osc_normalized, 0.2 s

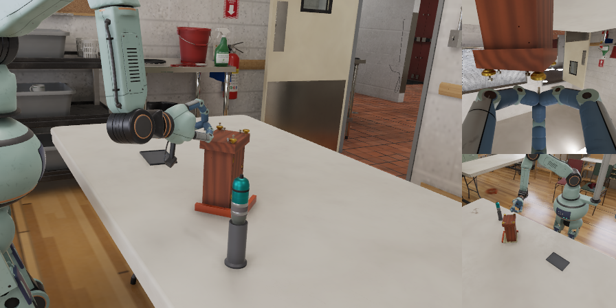R 465 -248 234, 91 39 -13, -28 81 51, 1, tips 0 -8 132, 7 4 132, -8 4 131. Base. Camera -50 -1214 494, 50 81 -29, 86 -51 6

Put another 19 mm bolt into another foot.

[0.008, -0.002, -0.023, 0.017, 0.012, 0.000, 1.00, 0.000, 0.000, 0.000, 0.000, 0.000, 0.000, 0.000, 0.000, 0.000, 0.000, 0.000, 0.000]
